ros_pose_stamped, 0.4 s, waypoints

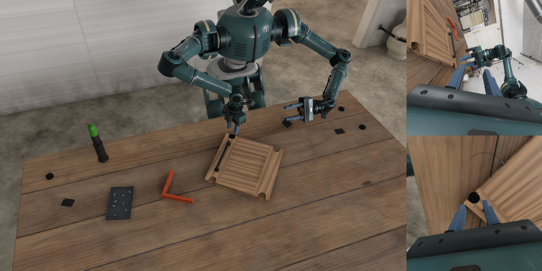R 395 -186 828, 0 0 -100, 94 34 0, 38. L 449 52 911, -1 -100 1, -50 1 87, 42. Base. Camera 1299 -617 1847, -65 21 -73, 30 95 0
right_pose: {position: {x: 0.3951, y: -0.1856, z: 0.8282}, orientation: {x: -0.574, y: -0.819, z: 0.000, w: 0.001}}
right_gripper: {position: 0.0381}
left_pose: {position: {x: 0.4491, y: 0.0525, z: 0.9108}, orientation: {x: 0.681, y: -0.185, z: 0.182, w: 0.685}}
left_gripper: {position: 0.0422}
base: {forward: 0.0000, left: 0.0000, turn_left: 0.000}

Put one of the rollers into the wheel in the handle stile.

left_pose: {position: {x: 0.4492, y: 0.0811, z: 0.9288}, orientation: {x: 0.752, y: -0.202, z: 0.159, w: 0.607}}
base: {forward: -0.0002, left: -0.0001, turn_left: 0.000}
